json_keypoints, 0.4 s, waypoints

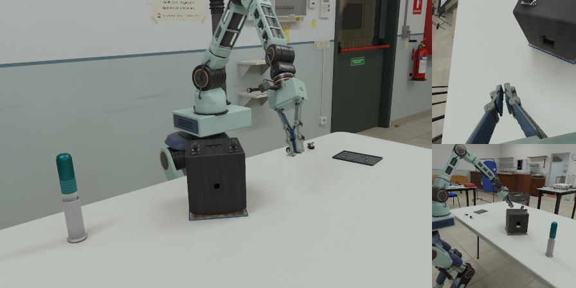R 632 -136 918, 50 -28 -82, -85 -31 -42, 6. Base. Camera 1296 -863 1216, -79 55 -28, 58 81 -5
{"arm": {"points": [572.0, -102.7, 1016.3, 643.3, -131.9, 923.4, 621.2, -139.8, 912.5]}, "base": [0.0, 0.0, 0.000]}

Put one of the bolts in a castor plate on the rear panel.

{"arm": {"points": [531.9, -197.3, 1040.0, 616.1, -225.5, 958.6, 602.8, -238.8, 952.0]}, "base": [-0.1, 0.2, 0.000]}
